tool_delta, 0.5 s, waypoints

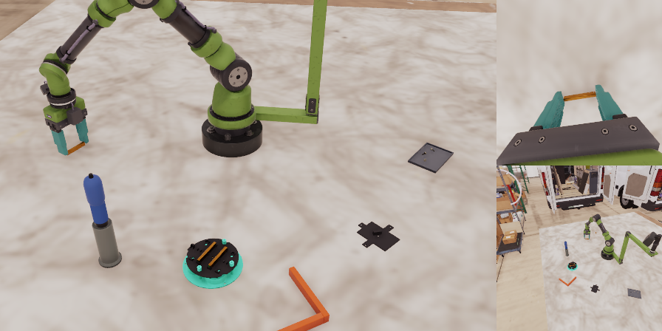R -470 748 1130, 0 100 0, 56 0 83, 60. Camera 787, 0 59 81, 100 0 0

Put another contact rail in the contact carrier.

R316459486500500498490
